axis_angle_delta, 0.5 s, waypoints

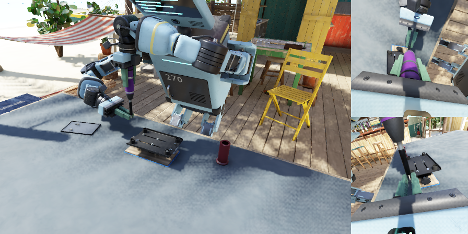R 431 -91 104, 0 98 -20, 100 0 0, 11. L 432 -81 255, 0 -3 -100, -100 0 0, 33. Base. Camera 1107 476 566, -78 -40 -47, -47 88 4

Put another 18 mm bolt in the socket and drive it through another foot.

right position: 1.5 -8.8 -1.6; rotation: -0.99 -0.12 0.05 22.7
left position: -0.2 13.2 0.5; rotation: -0.94 -0.16 0.30 0.2; gripper: 0.0
base: 0.0 0.0 0.0
